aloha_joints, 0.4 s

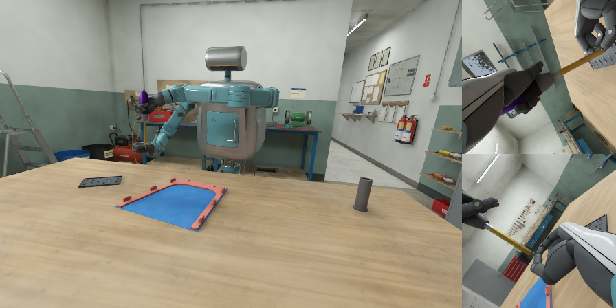R joints 5 41 -25 108 61 17 70, 514 -193 146, 48 85 19, 87 -49 0, 0, tips 18 40 106, 19 53 108, 6 45 63. L joints 99 -4 -88 92 20 -60 -1, 558 -193 300, 93 1 -36, 0 100 2, 0, tips 65 -96 79, 21 -32 79, 6 -28 65. Torso joints 248. Base. Camera 1193 523 353, -89 -39 -24, -41 91 4
[1.721, -0.077, -1.538, 1.601, 0.353, -1.050, -0.017, 0.00, 0.065, -0.096, 0.079, 0.021, -0.032, 0.079, 0.006, -0.028, 0.065, 0.080, 0.722, -0.432, 1.888, 1.056, 0.298, 1.223, 0.00, 0.018, 0.040, 0.106, 0.019, 0.053, 0.108, 0.006, 0.045, 0.063, 0.248, 0.000, 0.000, 0.000]

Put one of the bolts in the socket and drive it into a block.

[1.718, -0.081, -1.539, 1.593, 0.354, -1.046, -0.018, 0.00, 0.065, -0.095, 0.080, 0.021, -0.032, 0.072, 0.006, -0.032, 0.057, 0.079, 0.722, -0.432, 1.888, 1.056, 0.299, 1.223, 0.00, 0.018, 0.045, 0.104, 0.020, 0.047, 0.104, 0.006, 0.044, 0.063, 0.248, 0.000, 0.000, 0.000]
